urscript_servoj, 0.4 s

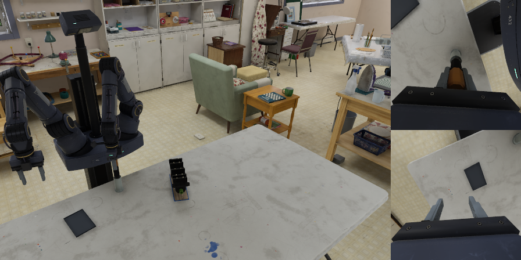R joints 26 11 7 96 -22 68 3, 403 -401 303, 0 1 -100, 27 96 0, 60. L joints -65 46 -29 114 9 38 93, 322 -30 164, 0 1 -100, -86 51 1, 28. Torso joints 549. Base. Camera 1550 -424 1081, -70 52 -50, 59 81 1
servoj([0.4495, 0.1884, 0.1209, 1.6699, -0.3819, 1.1923, 0.0598]) # right
rq_move(116) # right
servoj([-1.1428, 0.8102, -0.5126, 1.9951, 0.1603, 0.6574, 1.6303]) # left
rq_move(191) # left
set_torso([0.549])
set_base([0.000, 0.000, 0.0000])

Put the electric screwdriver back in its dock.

servoj([-1.1392, 0.8037, -0.5091, 1.9959, 0.1642, 0.6552, 1.6267]) # left
rq_move(128) # left
set_base([0.000, 0.000, -0.0001])
